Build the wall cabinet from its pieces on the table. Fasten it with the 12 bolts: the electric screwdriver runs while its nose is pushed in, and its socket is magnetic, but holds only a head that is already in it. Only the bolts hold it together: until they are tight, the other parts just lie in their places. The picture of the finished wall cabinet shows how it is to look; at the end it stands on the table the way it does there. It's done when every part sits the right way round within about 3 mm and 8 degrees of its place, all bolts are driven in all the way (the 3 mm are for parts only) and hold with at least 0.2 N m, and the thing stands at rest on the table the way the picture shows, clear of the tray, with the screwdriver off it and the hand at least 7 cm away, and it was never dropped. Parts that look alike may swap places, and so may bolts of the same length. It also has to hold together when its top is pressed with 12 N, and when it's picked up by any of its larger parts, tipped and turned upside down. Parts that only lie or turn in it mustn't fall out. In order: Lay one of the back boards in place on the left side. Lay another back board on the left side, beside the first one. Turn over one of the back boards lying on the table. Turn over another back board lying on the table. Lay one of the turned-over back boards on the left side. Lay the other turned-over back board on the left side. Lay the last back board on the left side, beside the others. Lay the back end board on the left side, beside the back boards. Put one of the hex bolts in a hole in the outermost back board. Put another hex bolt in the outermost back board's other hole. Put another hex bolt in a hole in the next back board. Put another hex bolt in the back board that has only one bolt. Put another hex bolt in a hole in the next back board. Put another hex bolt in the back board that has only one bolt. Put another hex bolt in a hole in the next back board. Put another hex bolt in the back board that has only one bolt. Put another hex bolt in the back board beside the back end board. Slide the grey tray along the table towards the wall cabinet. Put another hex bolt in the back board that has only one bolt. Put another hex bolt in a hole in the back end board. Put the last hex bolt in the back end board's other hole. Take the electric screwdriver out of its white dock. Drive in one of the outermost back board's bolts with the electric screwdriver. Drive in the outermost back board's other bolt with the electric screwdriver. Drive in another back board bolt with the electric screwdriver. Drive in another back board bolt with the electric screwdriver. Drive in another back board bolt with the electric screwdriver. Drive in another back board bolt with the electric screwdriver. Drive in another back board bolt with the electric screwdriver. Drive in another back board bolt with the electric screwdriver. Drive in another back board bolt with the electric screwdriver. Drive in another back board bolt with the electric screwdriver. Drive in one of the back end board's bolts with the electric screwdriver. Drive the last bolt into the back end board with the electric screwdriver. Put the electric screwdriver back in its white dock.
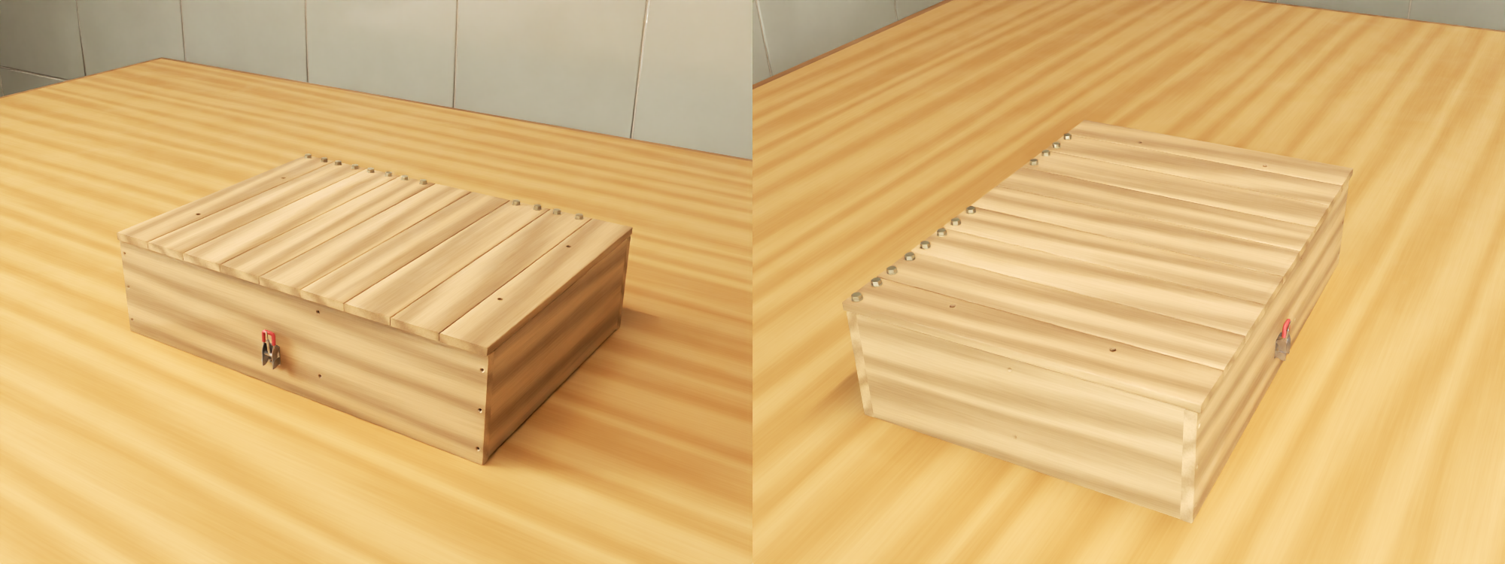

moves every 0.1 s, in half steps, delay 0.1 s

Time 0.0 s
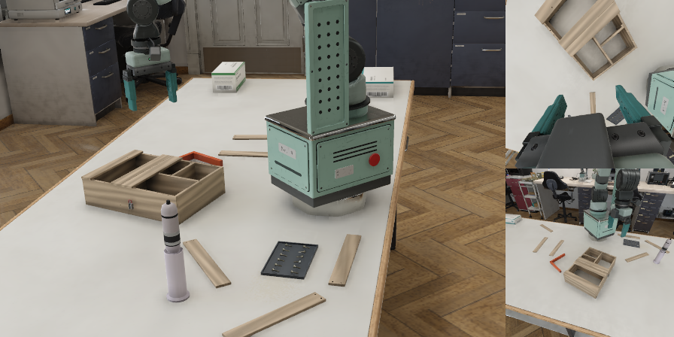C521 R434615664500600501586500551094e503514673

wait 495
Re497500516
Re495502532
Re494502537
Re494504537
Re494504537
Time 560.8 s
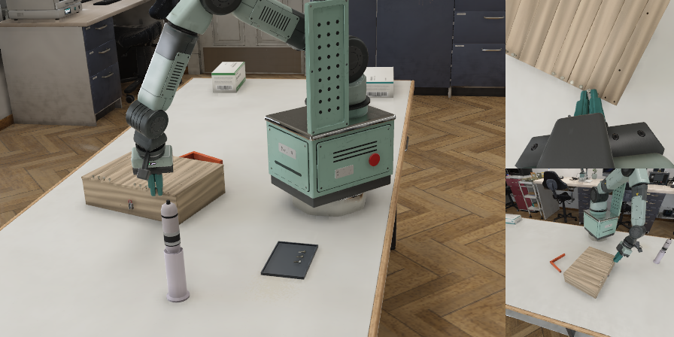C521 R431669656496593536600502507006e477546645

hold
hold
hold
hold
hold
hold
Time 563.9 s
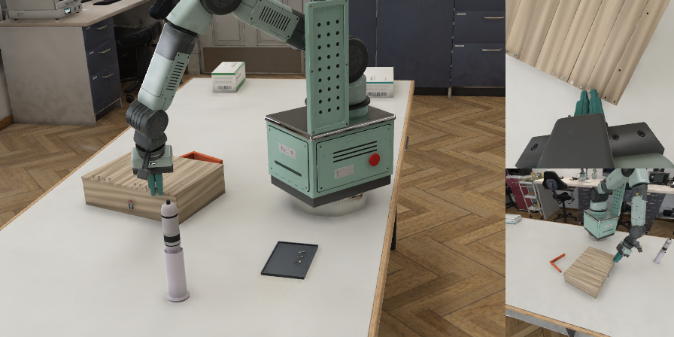C521 R431669656496593536600502507006e477546645

hold
hold
hold
hold
hold
hold
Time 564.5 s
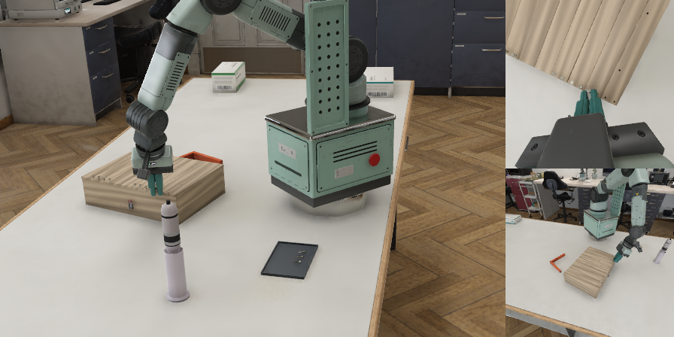C521 R431669656496593536600502507006e477546645

hold
hold
hold
hold
hold
hold
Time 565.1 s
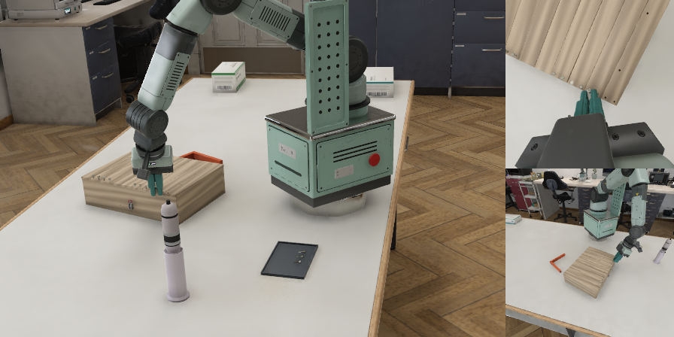C521 R431669656496593536600502507006e477546645

hold
hold
hold
hold
hold
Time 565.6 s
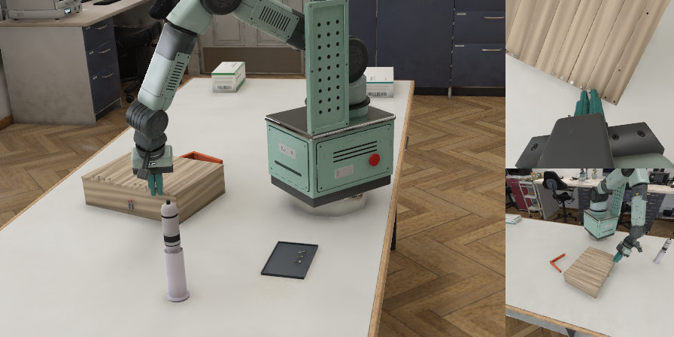C521 R431669656496593536600502507006e477546645

hold
hold
hold
hold
hold
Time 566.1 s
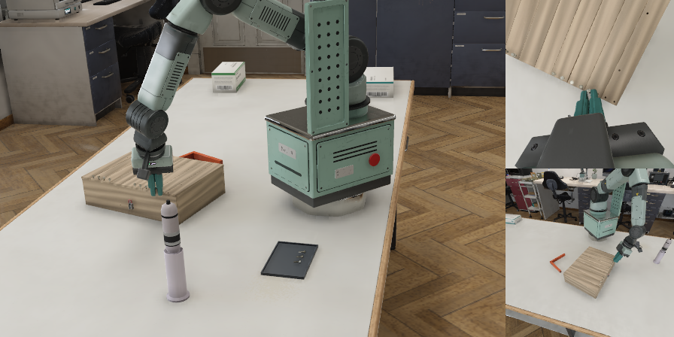C521 R431669656496593536600502507006e477546645

hold
hold
hold
hold
hold
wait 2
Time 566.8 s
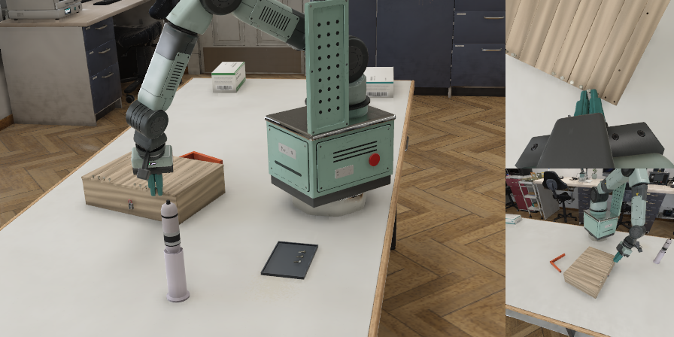C521 R431669656496593536600502507006e477546645

hold
hold
hold
hold
hold
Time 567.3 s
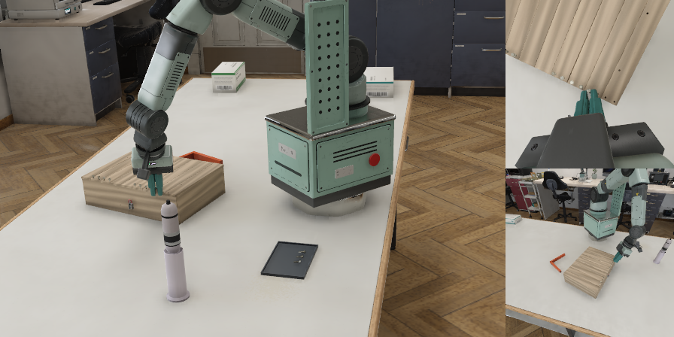C521 R431669656496593536600502507006e477546645

hold
hold
hold
hold
hold
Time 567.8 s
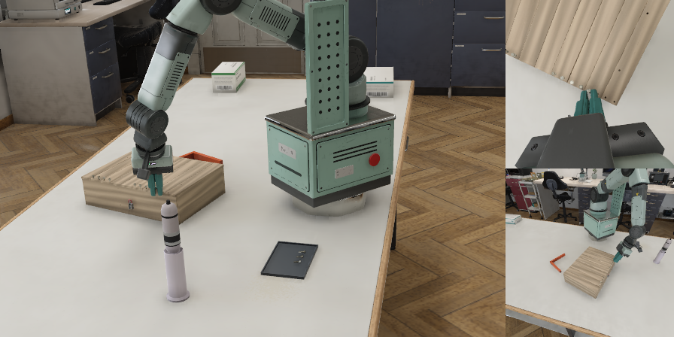C521 R431669656496593536600502507006e477546645

hold
hold
hold
hold
hold
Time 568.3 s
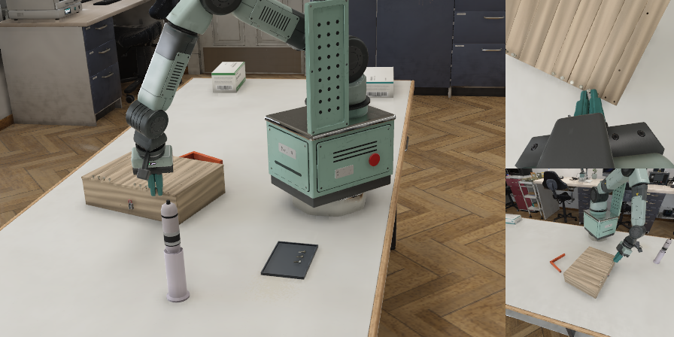C521 R431669656496593536600502507006e477546645

hold
hold
hold
hold
hold
hold
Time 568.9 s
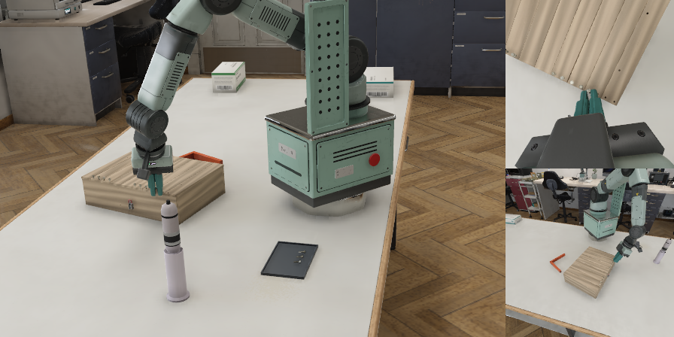C521 R431669656496593536600502507006e477546645

hold
hold
hold
hold
hold
hold
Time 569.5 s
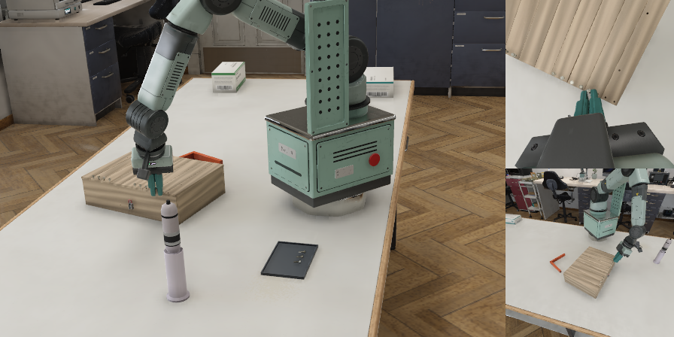C521 R431669656496593536600502507006e477546645

hold
hold
hold
hold
hold
hold
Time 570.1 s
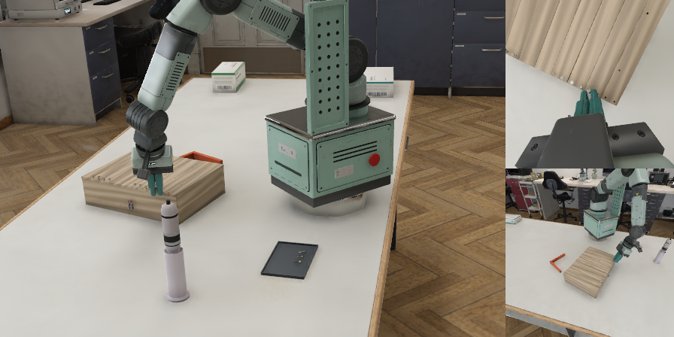C521 R431669656496593536600502507006e477546645

hold
hold
hold
hold
hold
hold
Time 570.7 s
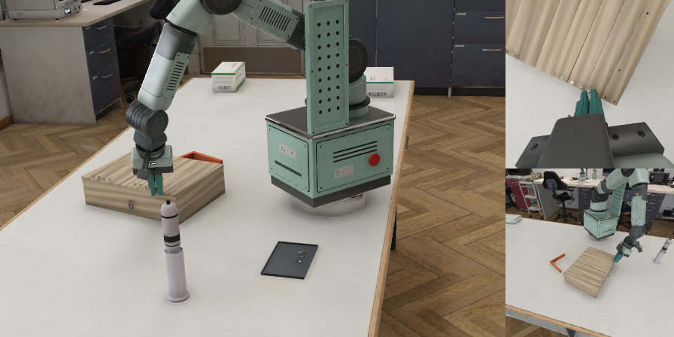C521 R431669656496593536600502507006e477546645

hold
hold
hold
hold
hold
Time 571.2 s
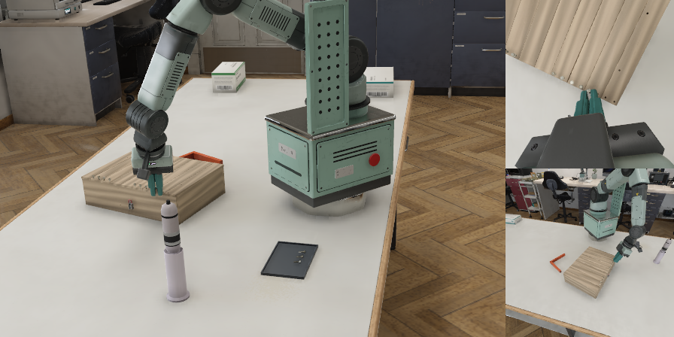C521 R431669656496593536600502507006e477546645

hold
hold
hold
hold
hold
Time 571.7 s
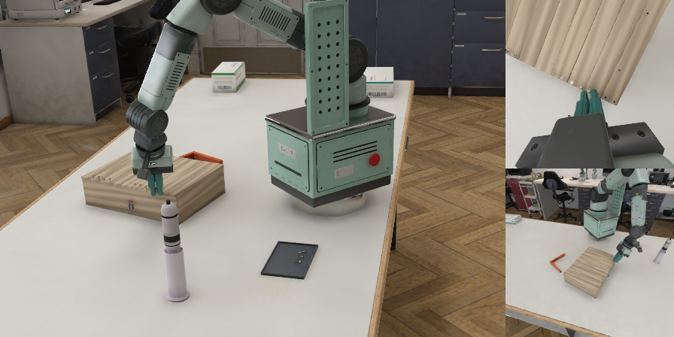C521 R431669656496593536600502507006e477546645

hold
hold
hold
hold
hold
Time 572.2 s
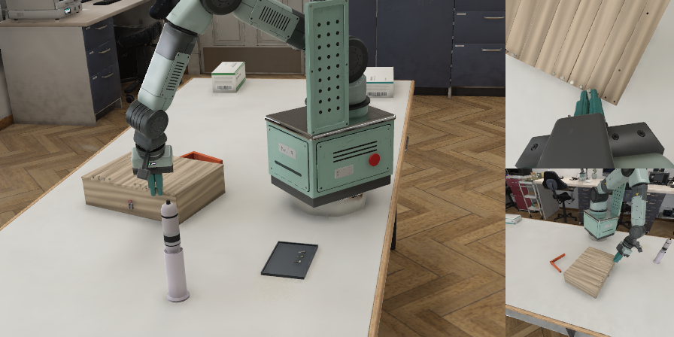C521 R431669656496593536600502507006e477546645

hold
hold
hold
hold
hold
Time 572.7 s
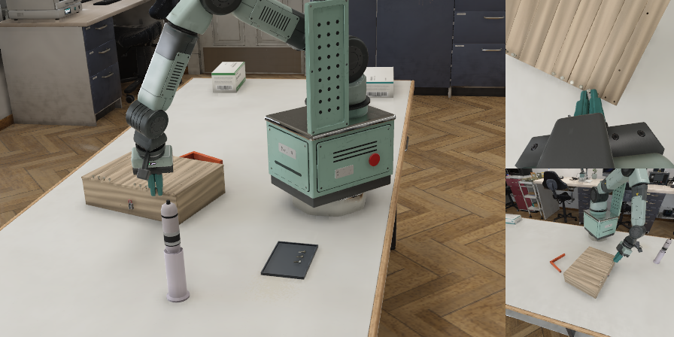C521 R431669656496593536600502507006e477546645

hold
hold
hold
hold
hold
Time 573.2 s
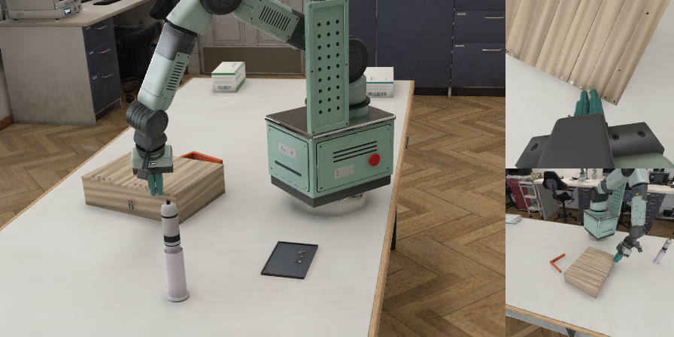C521 R431669656496593536600502507006e477546645

hold
hold
hold
hold
hold
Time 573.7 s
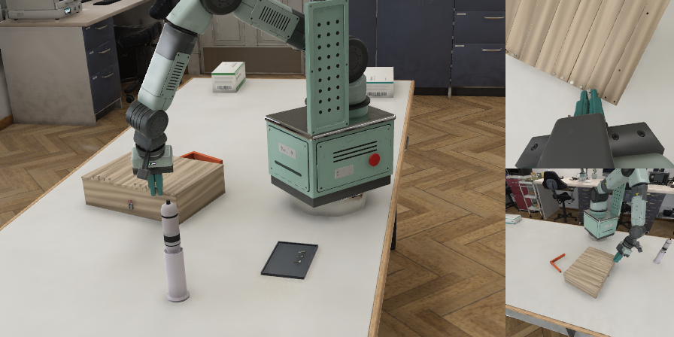C521 R431669656496593536600502507006e477546645

hold
hold
hold
hold
hold
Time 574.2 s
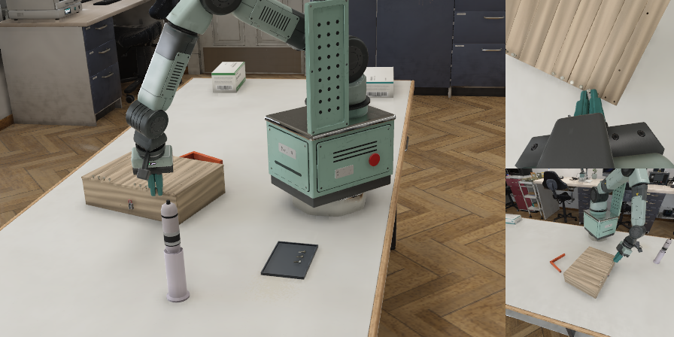C521 R431669656496593536600502507006e477546645

hold
hold
hold
hold
hold
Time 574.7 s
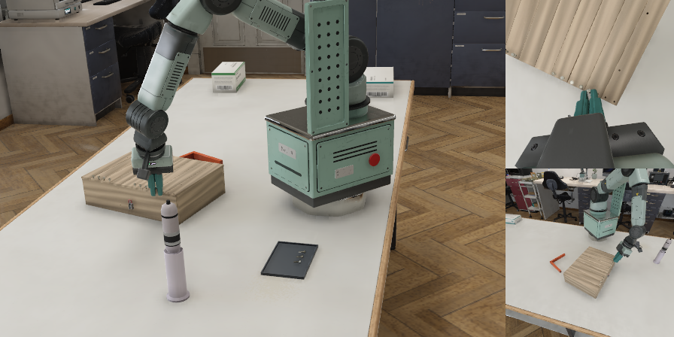C521 R431669656496593536600502507006e477546645

hold
hold
hold
hold
hold
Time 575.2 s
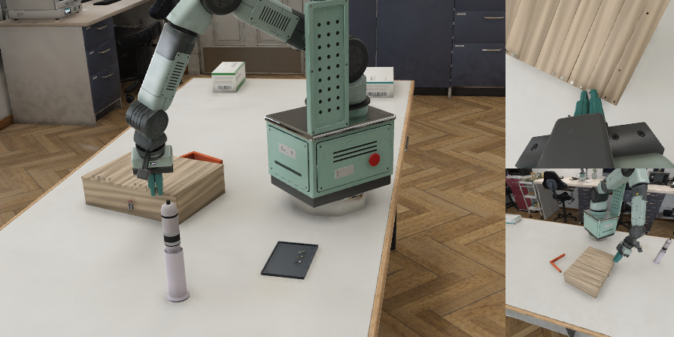C521 R431669656496593536600502507006e477546645

hold
hold
hold
hold
hold
